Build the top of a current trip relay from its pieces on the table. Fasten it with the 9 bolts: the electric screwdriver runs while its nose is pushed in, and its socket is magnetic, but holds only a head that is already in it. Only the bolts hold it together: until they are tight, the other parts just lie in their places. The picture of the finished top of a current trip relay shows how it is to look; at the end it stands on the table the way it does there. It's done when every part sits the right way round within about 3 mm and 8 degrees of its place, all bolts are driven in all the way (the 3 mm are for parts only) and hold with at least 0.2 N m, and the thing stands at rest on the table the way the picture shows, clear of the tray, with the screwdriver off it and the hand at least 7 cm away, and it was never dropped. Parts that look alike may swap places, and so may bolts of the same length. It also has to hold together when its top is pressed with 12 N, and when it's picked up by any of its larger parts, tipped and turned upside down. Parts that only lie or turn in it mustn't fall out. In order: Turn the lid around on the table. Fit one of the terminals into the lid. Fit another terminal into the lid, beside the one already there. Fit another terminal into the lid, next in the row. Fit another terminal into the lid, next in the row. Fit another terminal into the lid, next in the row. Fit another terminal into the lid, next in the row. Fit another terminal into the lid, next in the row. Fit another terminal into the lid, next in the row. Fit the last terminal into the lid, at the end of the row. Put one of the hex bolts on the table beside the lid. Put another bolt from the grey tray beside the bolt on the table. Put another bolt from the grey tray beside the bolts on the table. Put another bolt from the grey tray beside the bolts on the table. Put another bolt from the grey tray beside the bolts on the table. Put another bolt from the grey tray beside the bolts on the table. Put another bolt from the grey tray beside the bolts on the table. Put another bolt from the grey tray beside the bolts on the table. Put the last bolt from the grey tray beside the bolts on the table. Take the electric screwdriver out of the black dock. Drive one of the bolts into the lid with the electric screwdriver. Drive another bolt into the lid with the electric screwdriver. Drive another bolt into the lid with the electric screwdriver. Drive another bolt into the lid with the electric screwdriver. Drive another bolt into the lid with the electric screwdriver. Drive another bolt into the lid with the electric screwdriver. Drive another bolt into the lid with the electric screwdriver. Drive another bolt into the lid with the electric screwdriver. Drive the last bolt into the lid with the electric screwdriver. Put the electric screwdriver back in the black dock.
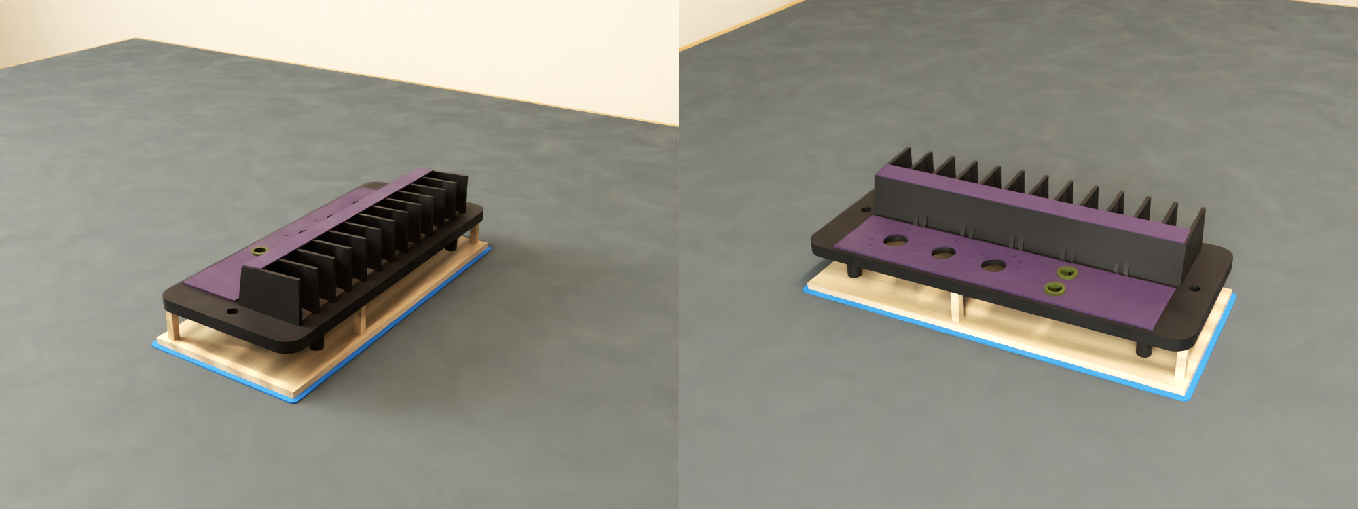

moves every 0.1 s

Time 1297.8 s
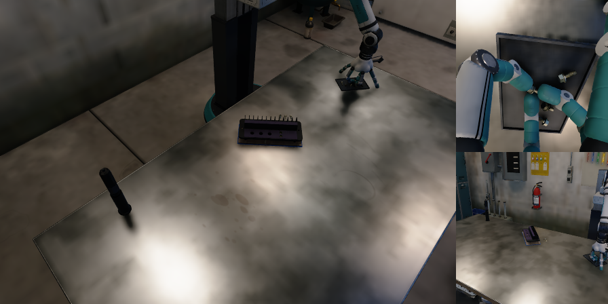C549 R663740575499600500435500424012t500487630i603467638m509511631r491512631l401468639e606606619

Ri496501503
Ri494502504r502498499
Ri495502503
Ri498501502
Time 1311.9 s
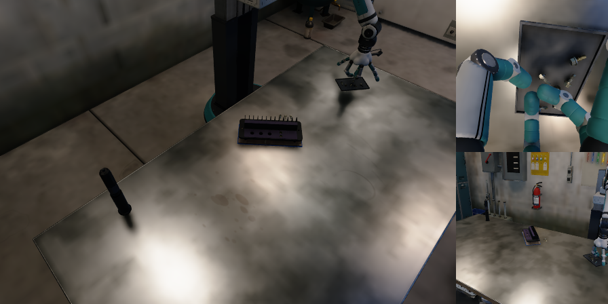C549 R661733581499600500435500424014t500485633i608465633m509512632r491512632l391464632e604597621

R491491515i505498496m501502501l495498495
R493493510i503499497
R496496506
R498497503i502500498
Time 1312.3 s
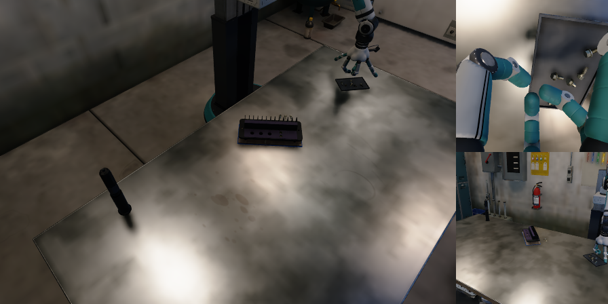C549 R659731585500600500435500424016t500484633i609464632m510513633r491513632l388463629e603592623

Ri504499496
Ri504499496
hold
Ri504499496
Ri504499496
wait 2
Ri504498496
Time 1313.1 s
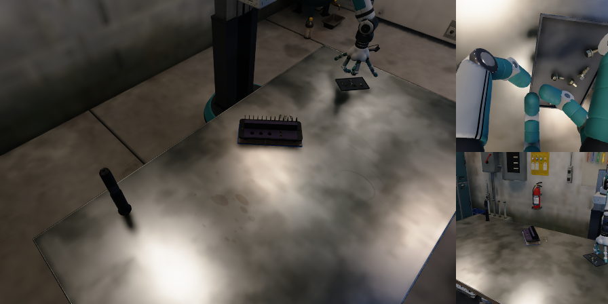C549 R659731585500600500435500424016t500484633i610465631m510513633r491513632l387463629e603591623

hold
Ri503499497
Ri501500499
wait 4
Ri502499498
hold
hold
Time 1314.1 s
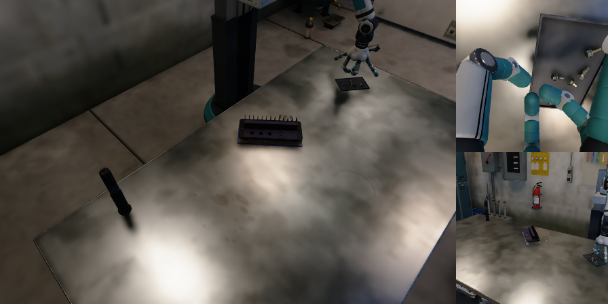C549 R659731585500600500435500424016t500484633i613463629m510513633r490513632l387463629e603591623

Ri500500499
hold
hold
hold
Ri501500500
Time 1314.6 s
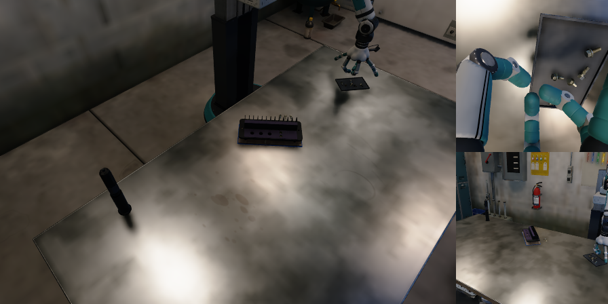C549 R659731585500600500435500424016t500484633i612464629m510513633r490513632l387463629e603591623

Ri500500501
Ri500500501
hold
hold
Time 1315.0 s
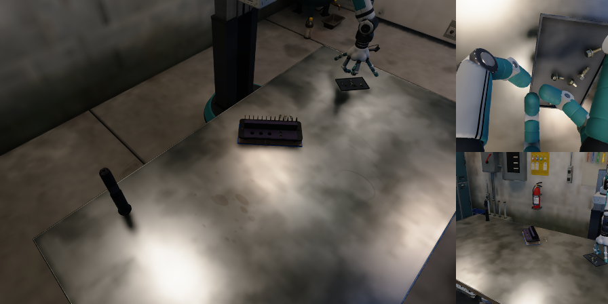C549 R659731585500600500435500424016t500484633i612464630m510513633r491513632l387463629e603591623

hold
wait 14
R499499499500499500500t500498500m501501500r499501501
R500500497500495500500m501502500r499502501
R501500495500490500500m501501500
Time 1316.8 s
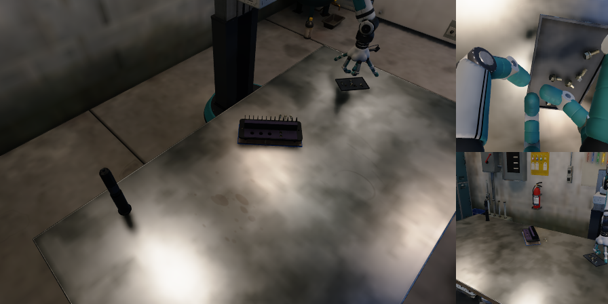C549 R659731584500600500439500421019t500482633i612464630m510514633r490514633l387463629e603592623

R503501491500482500500t500497500m502503500r498503500
R505502486500475500500t500499500m501501500r499501500
R506504483500468500500t500496500m503504500r497503500
R506504482500463500500t500499500m501501500r499501500
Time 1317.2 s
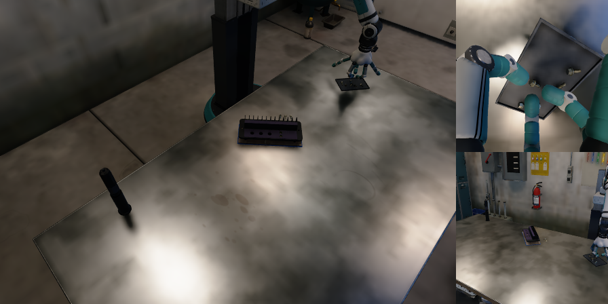C549 R662733578499600500475500403024t500480633i612464630m512516633r488516633l388463629e604596621

R508503481500461500500t500496500m502503500r498504500
R508503480500462499500t500496500m502503500r498504500
R507503482500466499500
R505502485500470500500
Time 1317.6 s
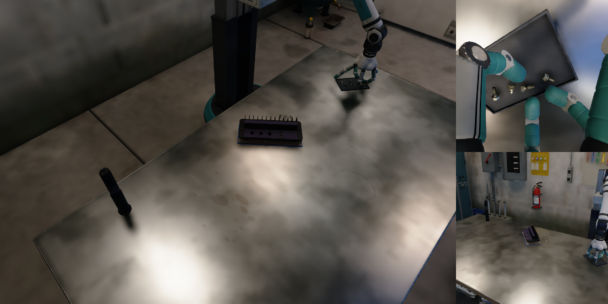C549 R665734570500600500527501404032t500476633i612464630m514519633r486520633l388463629e604604618

R504501490500478500500
R502501494500486500500
R500500498500493500500
hold
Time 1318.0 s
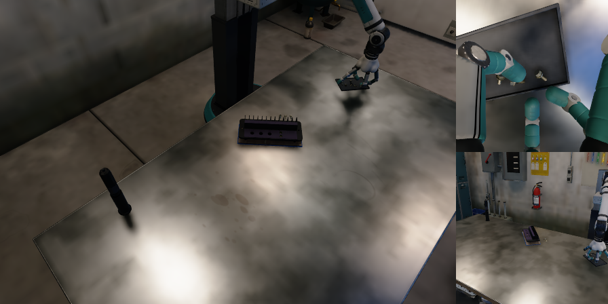C549 R666735568499600501545501411033t500475633i612464630m514520633r486520633l388463629e605608617

hold
hold
R499499500
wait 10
Rt500501500m499499500r500499500
R500500500500499499500t500504500m498497500r502496500
R501503501499498499500t500503499m499498499r501498499l500501501
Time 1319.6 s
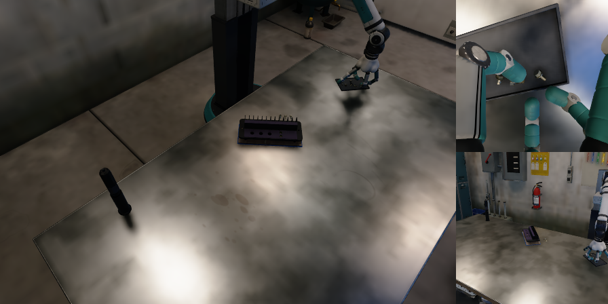C549 R667735568500600500545501411031t500476633i612464630m514519633r486519633l388463629e605608617

R502506501499496500500t500504498i497501503m498497498r502497498l503501503
R504508502500494500500t500504498i494502505m498497498r502497498l506502505
R504509501500495500500i492502506l506502505
R501510501i493502506l506502505
